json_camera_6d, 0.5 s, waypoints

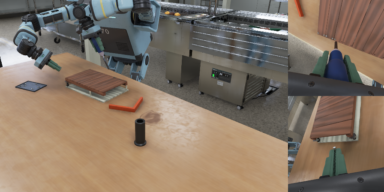R -490 -158 1510, 79 54 30, -28 75 -60, 2. L -241 -254 1417, 37 85 36, -73 3 68, 34. Base. Camera 619, 0 -90 -44
{"right": {"position": [-0.490, -0.158, 1.510], "rotation": [0.545, -0.393, -0.740, -0.281, 0.746, -0.603], "gripper": 0.002}, "left": {"position": [-0.241, -0.254, 1.417], "rotation": [-0.570, 0.520, -0.636, -0.731, 0.032, 0.681], "gripper": 0.034}, "base": [0.000, 0.000, 0.000]}

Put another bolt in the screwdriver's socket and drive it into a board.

{"right": {"position": [-0.432, -0.169, 1.491], "rotation": [0.306, -0.731, -0.611, -0.144, 0.599, -0.788], "gripper": 0.003}, "left": {"position": [-0.316, -0.310, 1.404], "rotation": [-0.603, 0.407, -0.686, -0.789, -0.174, 0.590], "gripper": 0.020}, "base": [0.000, 0.000, 0.000]}
